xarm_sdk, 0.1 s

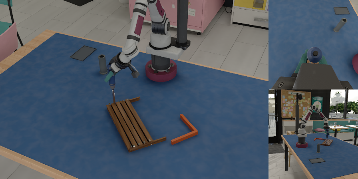R 353 -98 176, -12 -57 -81, -98 20 0, 30. Camera 1446 665 1130, -68 -40 -61, -46 88 -6
arm.set_servo_cartesian([352.8, -98.0, 176.2, 179.9, -35.6, -101.4])
arm.set_gripper_position(320)

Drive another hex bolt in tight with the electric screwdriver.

arm.set_servo_cartesian([353.7, -99.8, 176.2, 179.9, -35.5, -101.4])
arm.set_gripper_position(5)
